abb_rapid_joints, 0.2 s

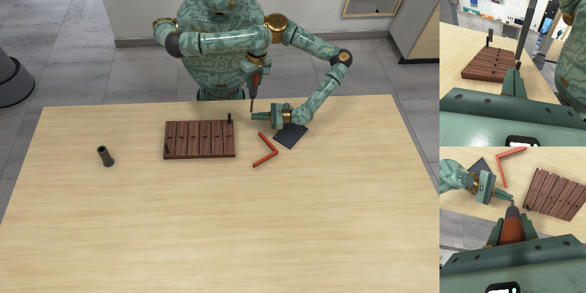R joints 132 -10 -84 71 -109 123 12, 438 120 295, 0 0 -100, 50 -87 0, 34. L joints 86 65 -102 107 -18 58 -134, 440 134 103, -8 -99 -9, -100 8 1, 2. Torso joints 193. Base. Camera 1361 -21 1190, -58 0 -82, 2 100 -1
T_ROB_R: MoveAbsJ [131.5,-10.0,-83.7,71.5,-108.6,123.1,12.1], vmax, fine, tool0;
T_ROB_R: g_MoveTo 34.0;
T_ROB_L: MoveAbsJ [86.1,64.7,-102.1,107.3,-17.6,57.9,-134.4], vmax, fine, tool0;
T_ROB_L: g_MoveTo 1.5;
Set_torso [193.3];
Set_base [0.0,0.0,0.0];

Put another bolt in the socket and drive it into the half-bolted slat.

T_ROB_R: MoveAbsJ [131.7,-10.0,-83.8,71.4,-108.6,123.2,12.0], vmax, fine, tool0;
T_ROB_R: g_MoveTo 0.0;
T_ROB_L: MoveAbsJ [86.0,64.1,-101.8,107.6,-17.3,56.8,-133.9], vmax, fine, tool0;
T_ROB_L: g_MoveTo 0.3;
Set_base [-0.1,0.0,0.0];
